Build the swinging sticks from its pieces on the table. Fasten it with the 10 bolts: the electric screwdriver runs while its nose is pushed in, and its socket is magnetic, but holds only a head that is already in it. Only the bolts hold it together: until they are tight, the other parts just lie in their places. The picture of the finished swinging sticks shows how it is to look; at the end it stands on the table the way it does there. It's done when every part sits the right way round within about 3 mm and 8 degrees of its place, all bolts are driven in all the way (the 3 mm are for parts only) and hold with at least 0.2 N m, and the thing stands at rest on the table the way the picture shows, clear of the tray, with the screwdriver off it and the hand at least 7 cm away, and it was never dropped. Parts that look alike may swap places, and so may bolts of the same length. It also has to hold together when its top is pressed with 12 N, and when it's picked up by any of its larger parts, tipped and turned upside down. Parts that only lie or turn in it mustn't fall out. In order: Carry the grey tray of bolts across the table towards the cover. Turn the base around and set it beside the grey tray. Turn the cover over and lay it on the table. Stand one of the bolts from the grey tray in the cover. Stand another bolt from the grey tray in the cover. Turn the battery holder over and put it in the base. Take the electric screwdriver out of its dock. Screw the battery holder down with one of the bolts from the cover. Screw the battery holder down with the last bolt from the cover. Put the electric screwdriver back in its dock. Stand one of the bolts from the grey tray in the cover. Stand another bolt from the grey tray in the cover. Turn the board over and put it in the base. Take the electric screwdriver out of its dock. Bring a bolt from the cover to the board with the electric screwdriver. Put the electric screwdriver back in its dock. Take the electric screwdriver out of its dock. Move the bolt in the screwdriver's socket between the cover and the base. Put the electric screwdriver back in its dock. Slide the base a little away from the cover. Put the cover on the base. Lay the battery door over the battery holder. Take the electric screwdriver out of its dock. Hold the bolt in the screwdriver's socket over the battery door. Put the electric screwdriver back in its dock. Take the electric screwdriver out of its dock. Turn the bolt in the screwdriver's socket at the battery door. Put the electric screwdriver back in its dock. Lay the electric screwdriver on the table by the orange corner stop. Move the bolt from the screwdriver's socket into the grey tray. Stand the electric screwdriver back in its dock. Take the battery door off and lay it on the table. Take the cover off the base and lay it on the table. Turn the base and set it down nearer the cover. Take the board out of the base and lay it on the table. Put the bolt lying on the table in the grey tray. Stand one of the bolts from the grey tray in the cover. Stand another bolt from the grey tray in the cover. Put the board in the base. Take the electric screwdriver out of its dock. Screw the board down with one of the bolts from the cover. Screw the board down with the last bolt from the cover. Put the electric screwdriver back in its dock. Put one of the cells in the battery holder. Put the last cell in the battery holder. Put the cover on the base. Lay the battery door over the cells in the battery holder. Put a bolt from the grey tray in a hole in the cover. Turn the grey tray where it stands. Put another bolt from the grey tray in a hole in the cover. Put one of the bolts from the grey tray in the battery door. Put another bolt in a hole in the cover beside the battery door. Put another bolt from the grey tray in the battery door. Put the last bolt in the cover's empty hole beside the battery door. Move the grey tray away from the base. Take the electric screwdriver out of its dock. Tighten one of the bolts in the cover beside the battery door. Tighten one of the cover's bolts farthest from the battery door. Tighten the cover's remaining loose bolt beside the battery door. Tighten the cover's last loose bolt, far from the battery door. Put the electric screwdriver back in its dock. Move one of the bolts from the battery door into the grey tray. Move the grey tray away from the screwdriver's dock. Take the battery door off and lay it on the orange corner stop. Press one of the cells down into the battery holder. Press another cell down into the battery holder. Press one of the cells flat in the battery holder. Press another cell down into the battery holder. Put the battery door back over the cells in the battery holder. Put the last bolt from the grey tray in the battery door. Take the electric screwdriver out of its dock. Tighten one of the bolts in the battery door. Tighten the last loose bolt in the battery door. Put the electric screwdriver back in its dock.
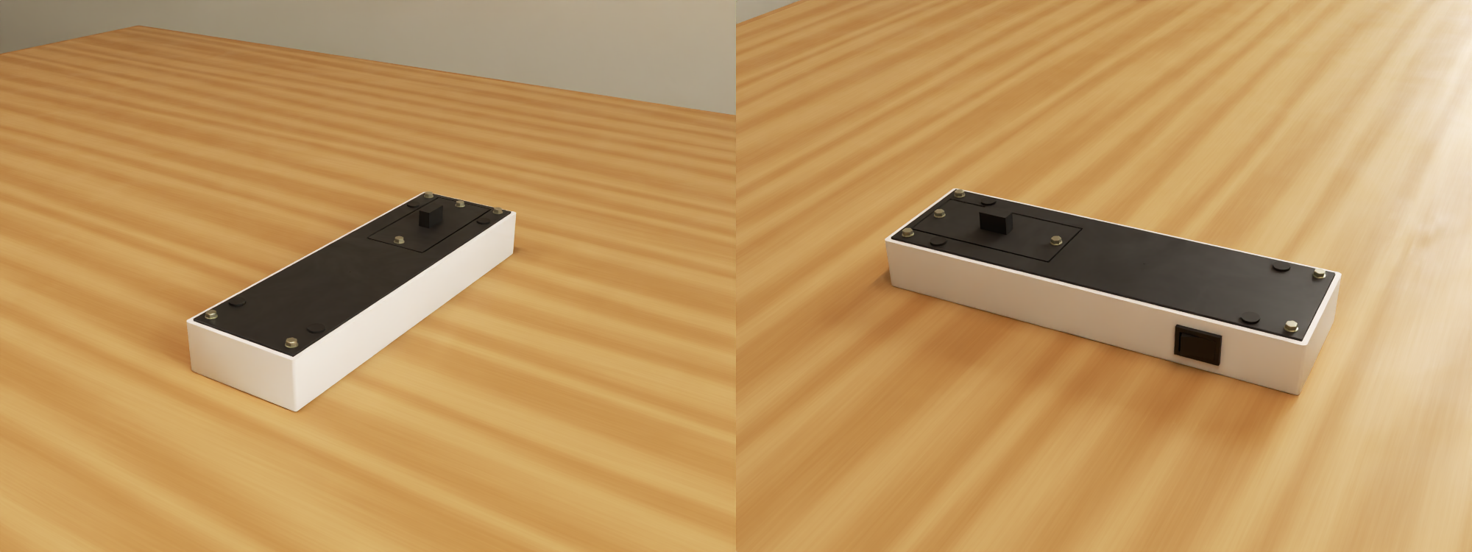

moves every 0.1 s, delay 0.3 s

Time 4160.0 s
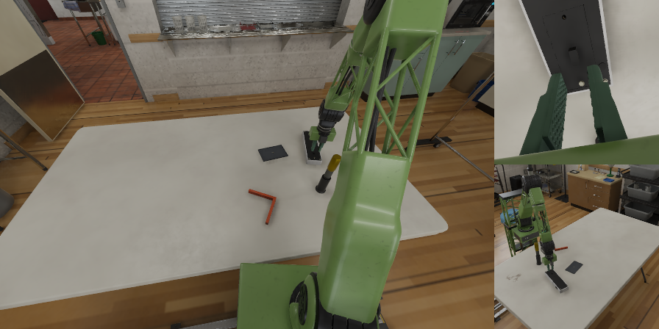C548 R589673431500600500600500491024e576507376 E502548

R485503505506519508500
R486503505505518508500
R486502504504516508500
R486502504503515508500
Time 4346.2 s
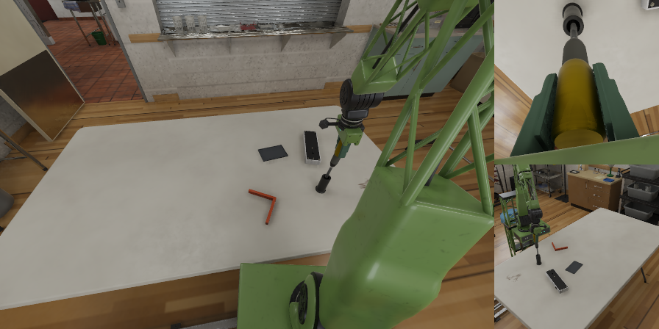C548 R588629380514599501504498600034e563470315 E502548

R500526500
R500519500
R500511499
R500505500
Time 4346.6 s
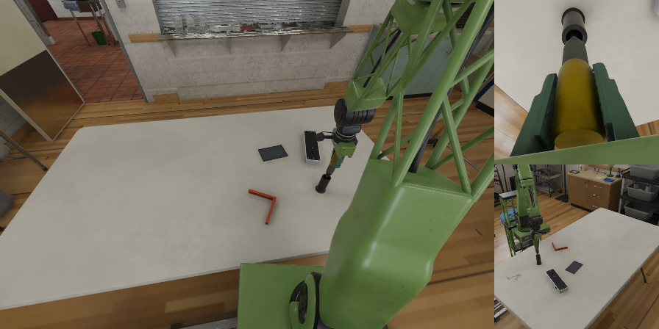C548 R589643380513599501504498600034e567475328 E502548

R500501500
hold
hold
hold
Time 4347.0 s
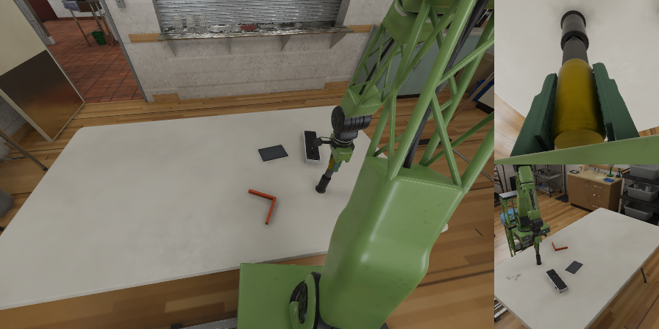C548 R589648380513599501504498600034e569478335 E502548

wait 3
R500501500
R500503500
R500504501
R500504501
R500505500
R500499500
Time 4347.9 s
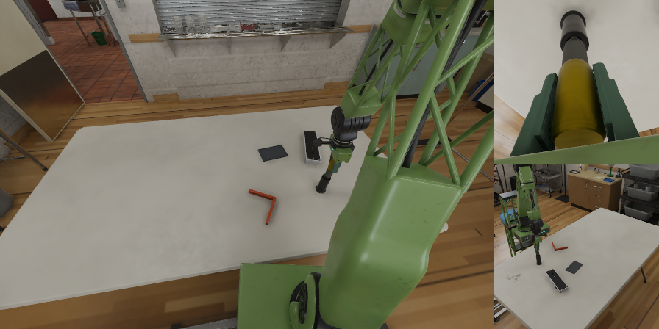C548 R589649380513599501504498600034e569479336 E502548

hold
hold
hold
hold
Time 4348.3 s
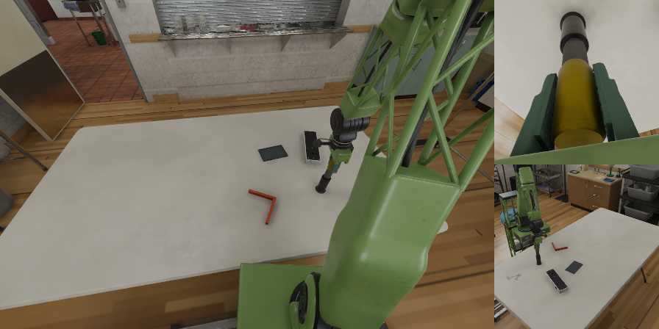C548 R589650380513599501504498600034e569479336 E502548

hold
hold
hold
R500500500500500500522
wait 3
R500496500
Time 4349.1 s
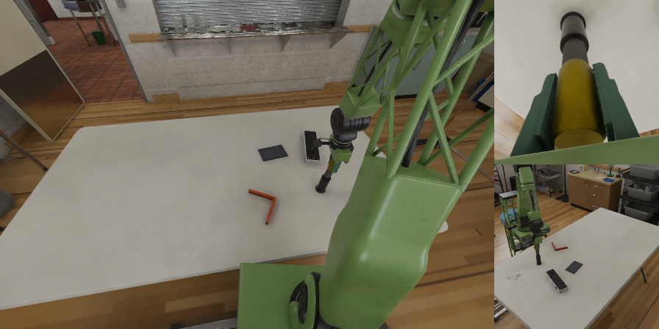C548 R589650380513599501504498600037e569479336 E502548

R499487500
R499477499
R500470499
R501466499
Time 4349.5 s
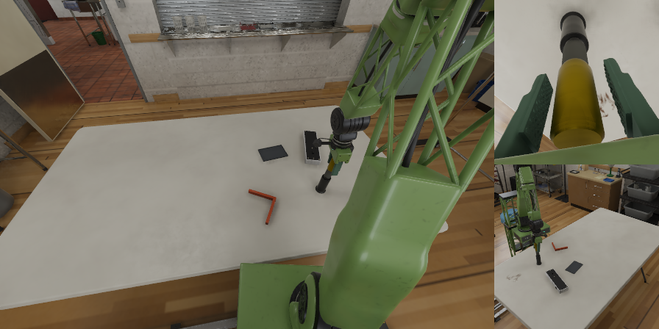C548 R589649380513599501504498600056e569479336 E502548

R501466500
R501471501
R500480501
R500488500
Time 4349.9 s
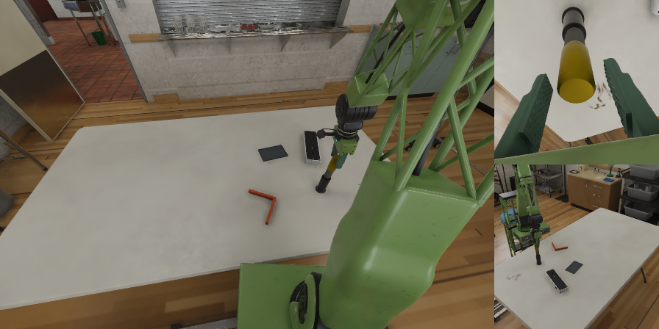C548 R589636380513599501504498600056e566473323 E502548

R501494500
R501497501
hold
hold
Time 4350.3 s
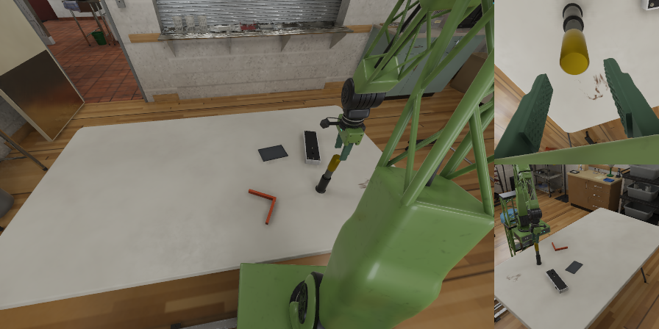C548 R589627380513599501504498600056e563470314 E502548

hold
hold
hold
hold
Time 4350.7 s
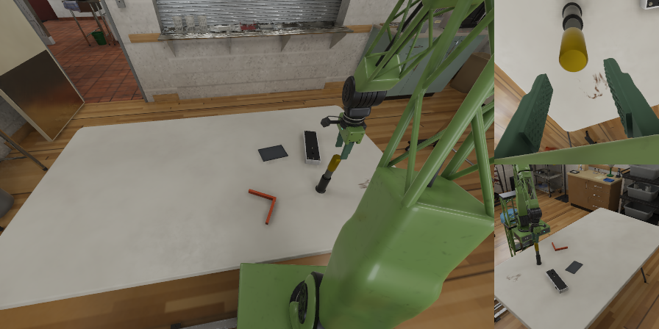C548 R589626380513599501504498600056e563469313 E502548

hold
hold
hold
hold
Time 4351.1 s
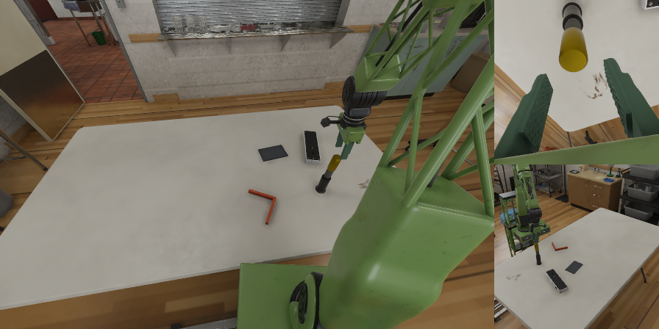C548 R589626380513599501504498600056e563469313 E502548

hold
hold
hold
hold
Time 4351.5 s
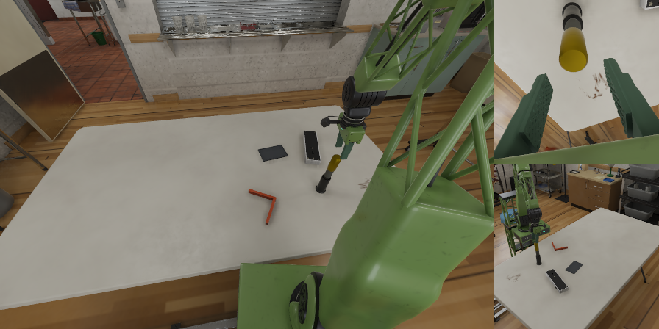C548 R589626380513599501504498600056e563469313 E502548

done
